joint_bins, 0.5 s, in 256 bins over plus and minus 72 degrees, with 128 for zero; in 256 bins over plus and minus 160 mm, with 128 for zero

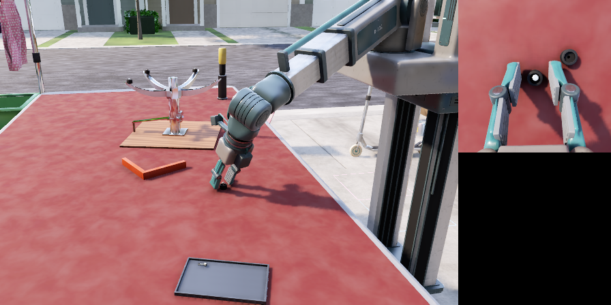R joints -34 73 100 100 -27 -79 -74, 615 257 23, 19 -41 -89, -91 -42 0, 32. Torso joints 694. Base. Camera 783 1169 456, -19 -91 -36, -98 20 0

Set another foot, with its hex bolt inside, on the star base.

128 128 128 128 128 128 128 35 128 128 128 128
